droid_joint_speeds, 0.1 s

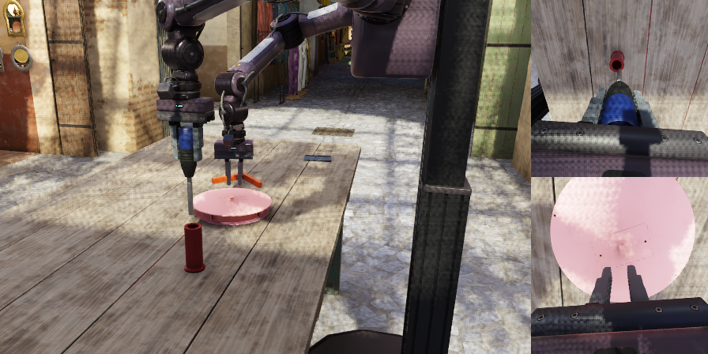R joints 76 9 -114 72 -60 -6 -129, 468 -18 852, 0 -1 -100, 97 25 0, 22. L joints 100 66 -111 105 -78 1 34, 446 349 1026, 0 -1 -100, 100 -8 0, 37. Torso joints 858. Base. Camera 40 1230 1273, 25 -92 -30, -97 -26 1

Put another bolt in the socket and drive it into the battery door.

[-0.01, -0.11, 0.00, -0.09, -0.05, 0.01, 0.04, 0.80, -0.01, 0.08, -0.02, -0.06, 0.04, 0.02, -0.13, 1.00, 0.000, 0.005, -0.235, -0.01]
